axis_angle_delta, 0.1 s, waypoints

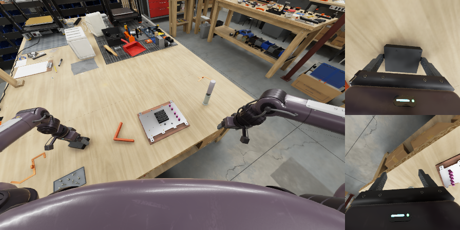R 429 -303 156, 26 -1 -97, 4 100 0, 88. L 403 593 19, 0 0 -100, 16 99 0, 106. Base. Head 0 55. Camera 127 1 711, 57 0 -82, 0 -100 0

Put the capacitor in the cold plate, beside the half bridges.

right position: 0.0 -0.1 0.0; rotation: 0.01 0.87 -0.50 0.3
left position: 0.0 -0.1 -0.1; rotation: 0.72 -0.31 -0.62 0.5; gripper: 6.6
base: 0.0 0.0 0.0
head: 0.3 0.0
